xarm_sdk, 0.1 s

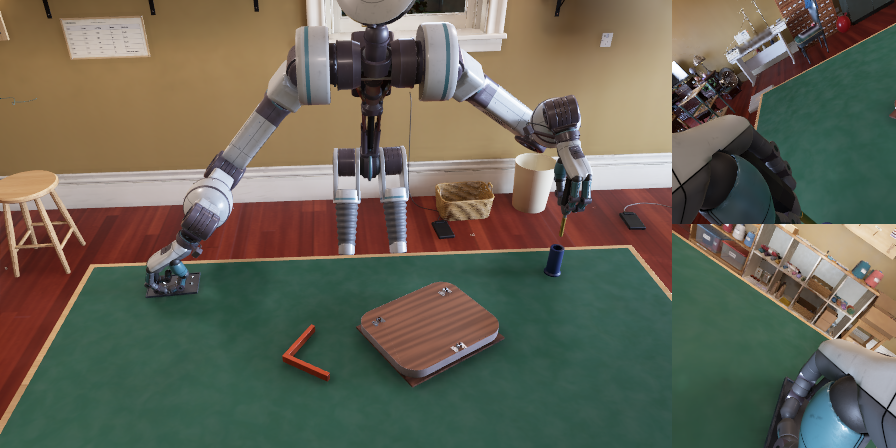R 497 -631 761, 2 -2 -100, 5 -100 3, 0, tips 25 48 132, 28 69 134, 9 54 85. L 460 504 996, 4 1 -100, -96 -27 -4, 23, tips 22 -36 153, 34 -80 155, 10 -80 155. Base. Camera 1793 -144 1795, -85 0 -53, 2 100 -3
right.set_servo_cartesian([496.5, -631.0, 760.7, 178.6, -1.3, 3.1])
right.set_gripper_position(0)
right.move_thumb(24.7, 48.1, 132.1)
right.move_index(27.7, 68.9, 134.3)
right.move_middle(9.0, 54.2, 85.3)
left.set_servo_cartesian([460.4, 503.8, 995.7, -177.6, -0.3, -74.4])
left.set_gripper_position(165)
left.move_thumb(21.8, -36.4, 153.1)
left.move_index(33.6, -79.8, 154.6)
left.move_middle(9.9, -79.8, 154.5)
base.move(0.0, 0.0, 0.0)

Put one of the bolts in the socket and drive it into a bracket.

right.set_servo_cartesian([496.3, -630.6, 758.4, 178.7, -1.1, 3.2])
right.move_thumb(24.7, 50.9, 131.1)
right.move_index(28.4, 66.1, 133.4)
right.move_middle(9.0, 54.3, 81.2)
left.set_servo_cartesian([460.5, 503.4, 996.8, -177.6, -0.3, -74.4])
left.set_gripper_position(57)
left.move_thumb(23.4, -63.4, 143.6)
left.move_index(32.0, -66.5, 149.8)
left.move_middle(8.2, -64.7, 147.7)
